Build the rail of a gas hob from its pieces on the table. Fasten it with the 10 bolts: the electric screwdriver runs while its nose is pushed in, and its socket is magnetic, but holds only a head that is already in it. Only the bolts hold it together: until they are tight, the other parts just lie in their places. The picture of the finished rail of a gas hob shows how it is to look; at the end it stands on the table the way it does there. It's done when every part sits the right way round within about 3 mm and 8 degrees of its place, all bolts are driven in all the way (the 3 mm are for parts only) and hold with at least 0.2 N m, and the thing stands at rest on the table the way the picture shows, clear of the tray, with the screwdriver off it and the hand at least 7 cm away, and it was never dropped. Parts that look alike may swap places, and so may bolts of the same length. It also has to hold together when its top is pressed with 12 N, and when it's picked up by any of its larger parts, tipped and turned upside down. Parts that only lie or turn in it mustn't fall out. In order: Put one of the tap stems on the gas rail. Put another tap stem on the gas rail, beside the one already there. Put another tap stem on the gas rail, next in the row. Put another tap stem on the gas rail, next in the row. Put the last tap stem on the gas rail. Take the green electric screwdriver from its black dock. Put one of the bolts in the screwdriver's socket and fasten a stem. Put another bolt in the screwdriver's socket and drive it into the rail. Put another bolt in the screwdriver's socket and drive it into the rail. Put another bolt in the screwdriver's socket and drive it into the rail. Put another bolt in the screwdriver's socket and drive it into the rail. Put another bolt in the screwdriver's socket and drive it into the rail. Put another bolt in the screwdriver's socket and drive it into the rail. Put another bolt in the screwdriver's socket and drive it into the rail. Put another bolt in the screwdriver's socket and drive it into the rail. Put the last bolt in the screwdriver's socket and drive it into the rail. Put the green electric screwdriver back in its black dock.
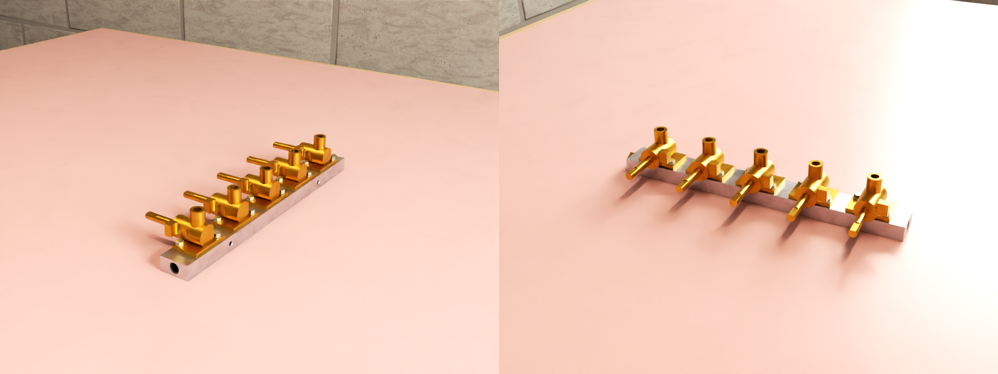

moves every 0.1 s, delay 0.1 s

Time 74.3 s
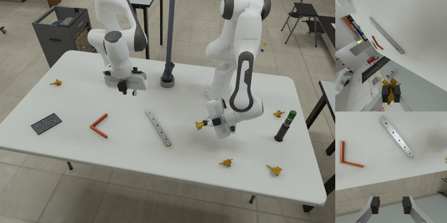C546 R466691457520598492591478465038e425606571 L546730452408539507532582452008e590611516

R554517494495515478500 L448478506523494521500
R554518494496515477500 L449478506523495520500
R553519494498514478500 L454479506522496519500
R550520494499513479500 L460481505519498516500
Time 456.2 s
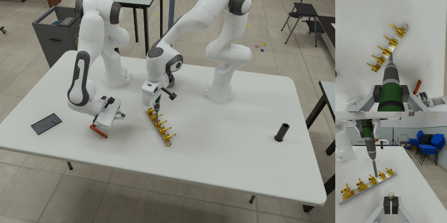C546 R448732460596520481480499402003e423621531 L491713471500600500451500413032e576607535

L500492500
L500496500
L500498500
hold
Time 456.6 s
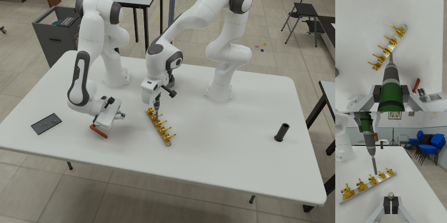C546 R448732460596520481480499402003e423621531 L491710471500600500451500413032e577607536

hold
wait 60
L500495500
L499489500
L493482498500498500500
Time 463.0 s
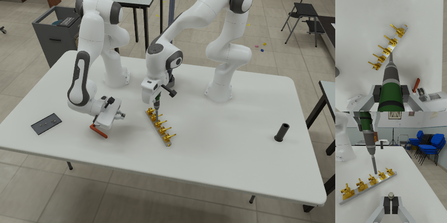C546 R448732460596520481480499402003e423621531 L491709471500600500451500413032e577607537

L484478496500496500500
L473474494500494500500
L465471493500493500500
L461471491500491500500
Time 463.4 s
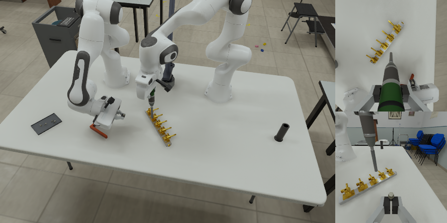C546 R448732460596520481480499402003e423621531 L483699469500600500457500410032e576607535

L459472491500491500500
L459473491500491501500
L459473491500491501500e484515466
L459476490500491500500
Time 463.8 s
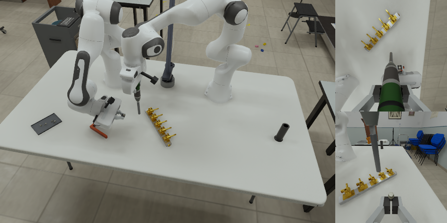C546 R448732460596520481480499402003e423621532 L466687465500600500470500405032e570611523

L461479490500492500500
L467489493500493501500
R500500500500500499500 L476498495500495501500
L487506497
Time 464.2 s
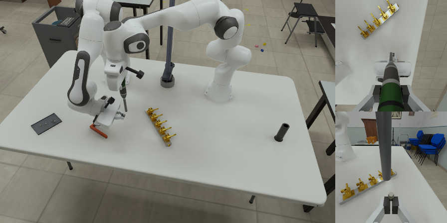C546 R448732460596520481480499402003e423621531 L450681461500600501483501402032e560621509

R500500500 L495509499500499500500
L499506500
L500502500
hold
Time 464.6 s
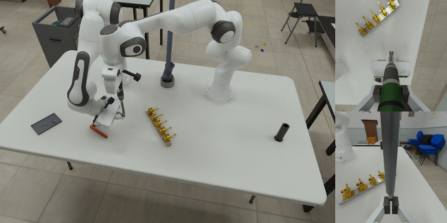C546 R448732460596519481480500402003e423622531 L448684461500600501483501401032e558622508

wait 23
L500500499
L500501499
L500502499
L500502500
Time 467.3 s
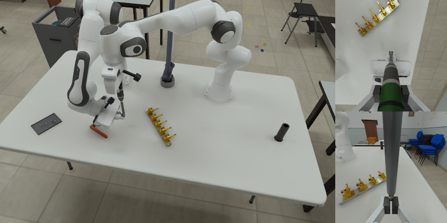C546 R448732460596519481480500402003e423621531 L448684461500600501483501401032e558622507

hold
L500501500
L500501500
L500502500
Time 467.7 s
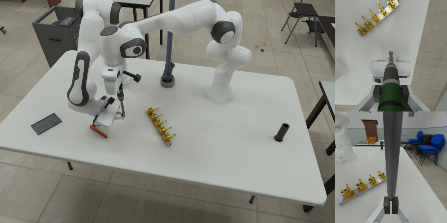C546 R448732460596519481480500402003e423621531 L448685461500600501483501401032e558622507

L500502500
L500502500
L500501500
hold
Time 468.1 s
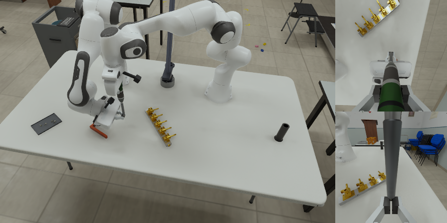C546 R448732460596519481480500402003e423621531 L448686461500600501483501401032e558623507

L500499500
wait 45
R500500500500500500515
R500500500500500500509
hold
hold
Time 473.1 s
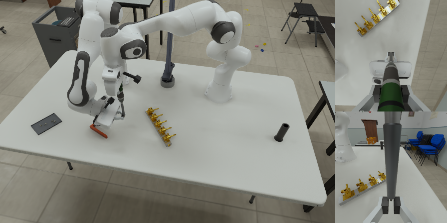C546 R448732460596519481480500402012e423622531 L448686461500600501483501401032e558623507

hold
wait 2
R495500501
R489500502
R477501504501500502500
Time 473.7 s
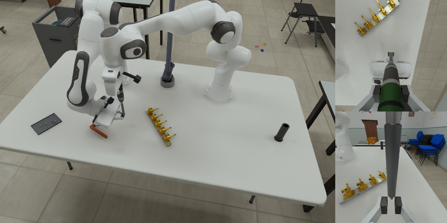C546 R447732461596519481480500402012e423622531 L448686461500600501483501401032e558623507

R466503506502500503500
R454505507503501506500 L504500502
R450507507506501510500 L508502504
R447508506507501514500e493496505 L517505507
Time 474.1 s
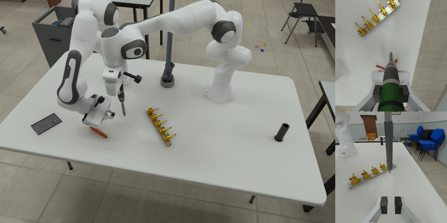C546 R428734463594529481479503402012e417621532 L450687462500600501483501401032e560621508

R447510507508502516500 L526509511
R447511507509502517500 L535511516
R447511506509502517500 L541513519
R446511506508503517500e499501499 L544515518500500500500
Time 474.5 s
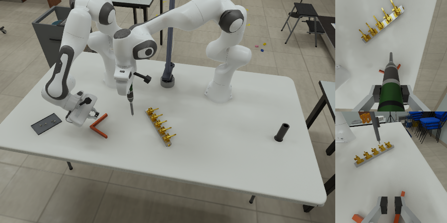C546 R406738466584552483475509404012e415620533 L464692468500600500483500401032e569613519

R446512506508503518500 L544515518
R447511506508503518500 L544515519
R447511506507504518500 L543517519
R446512507507504518500 L538522517
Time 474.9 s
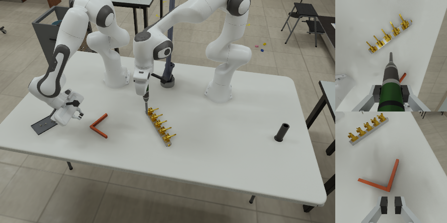C546 R385742469570570486468513406012e414621532 L480698475499600501483500401032e575608534

R447512507507504518500e504509488 L532527514
R447511507507505518500 L521531510
R447511507507505518500 L509530504
R446511507506505518500 L502524501
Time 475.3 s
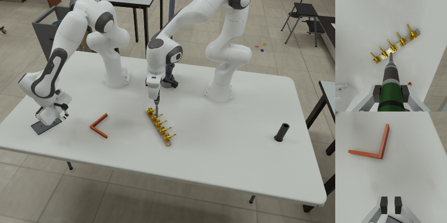C546 R363746472549587490459513410012e415624527 L491710480500600500483500401032e578607545

R446511507506505518500e503517482 L500516500
R446511506505506518500 L500508500
R446512506505505519500
R447514506505505519500
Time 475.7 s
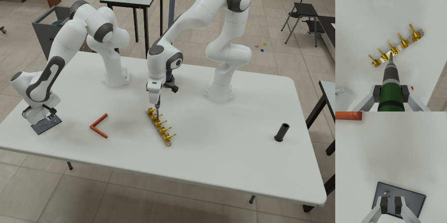C546 R340751475525597495449508414012e415631520 L492717480500600501483501401032e576607540

R450517506504505518500e498529477
R460521505503504514500
R474525503502503509500
R487524500500502505500
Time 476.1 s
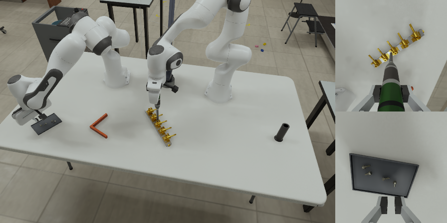C546 R321758477503600500443502418012e413642511 L492716480500600501483500401032e576607540

R495519500
R500510499
hold
hold
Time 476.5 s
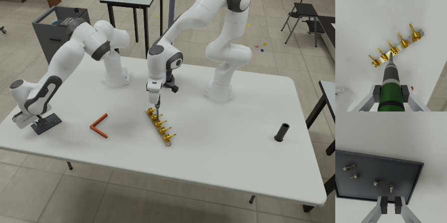C546 R319765477500600499441500419012e411648508 L492716480500600501483501401032e576607540

hold
hold
hold
hold
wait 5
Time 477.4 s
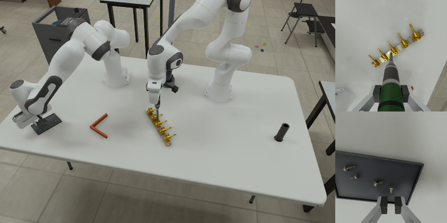C546 R319765477500600499441499419012e411648508 L492716480500600501483501401032e576607540

hold
hold
hold
hold
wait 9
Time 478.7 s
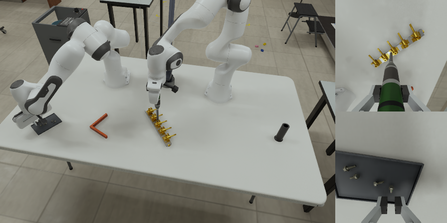C546 R319765477500600499441499419012e411648508 L492716480500600501483501401032e576607540

hold
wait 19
R500502500
R500504500 L500501500
R500507500 L500503499
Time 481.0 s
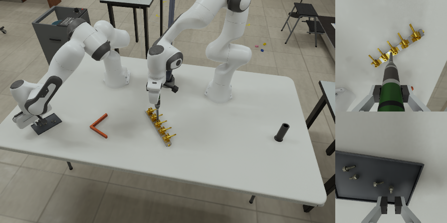C546 R319765477500600499441499419012e411648508 L492716480500600501483501401032e576607540

R499507500 L500504499
R500506500 L500503500
R500504500 L500503500
R501503500 L500502500
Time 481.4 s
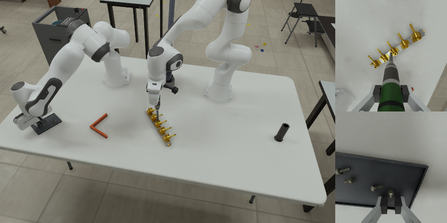C546 R319768477500600499441499419012e410650507 L492718480500600501483501401032e576607538

R500502500 L500502500
L499501500
R500501500 L500502500
R500501500500500500488 L500501500
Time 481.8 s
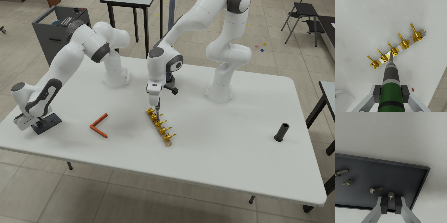C546 R319769477500600499441499419012e410650507 L492720480500600501483501401032e576607537

L500501500
hold
L500500500
hold
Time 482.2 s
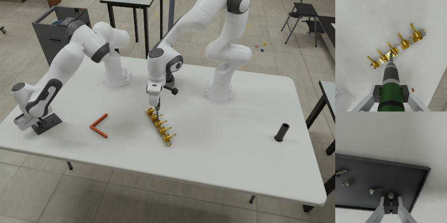C546 R319769477500600499441499419003e409650507 L492720480500600501483501401032e576607536

hold
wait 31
R500498500 L500500500
R500492500 L500502500
R503484500500500499500 L500503500
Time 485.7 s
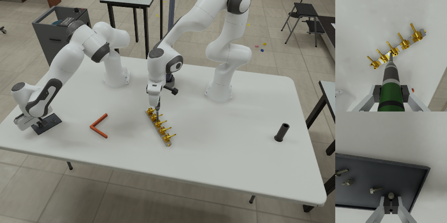C546 R319768477500600499441499419003e410649507 L492721480500600501483501401032e575607536

R509476498500500497500e510484508 L500504500
R520473496499498494500 L500504500
R535476494498496490500 L500504500
R547481494497496486500 L500505500
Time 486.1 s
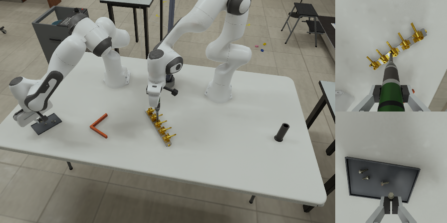C546 R325758476506600498443502418003e413643510 L492722480500600501483501401032e575608535

R553486493497495484500e508475519
R555488493496495484500
R556489492496495483500
R555489492495495483500
